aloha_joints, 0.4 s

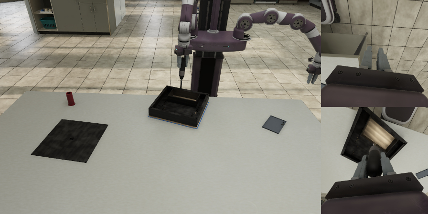R joints 7 -1 52 90 0 40 -33, 399 -231 287, 0 0 -100, -44 90 0, 35. L joints 75 72 12 53 0 43 -82, 194 695 95, 0 0 -100, 12 99 0, 18. Torso joints 801. Base. Camera 1721 -286 877, -82 -5 -56, -6 100 0
[1.312, 1.257, 0.218, 0.919, 0.000, 0.753, -1.430, 0.19, 0.128, -0.016, 0.899, 1.567, -0.001, 0.692, -0.580, 0.37, 0.801, 0.000, 0.000, 0.000]

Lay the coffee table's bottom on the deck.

[1.313, 1.271, 0.210, 0.905, 0.000, 0.763, -1.432, 0.19, 0.120, -0.020, 0.897, 1.569, -0.004, 0.695, -0.570, 0.26, 0.802, -0.025, -0.112, -0.002]
